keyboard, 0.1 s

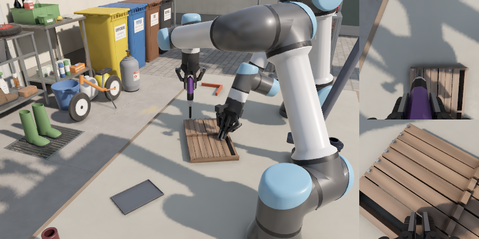R 169 641 1080, -35 90 -27, -61 0 79, 9. L 39 491 1255, -1 100 2, 100 1 7, 28. Camera 1454, -1 47 88, 100 2 0

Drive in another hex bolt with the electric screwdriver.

L> x10
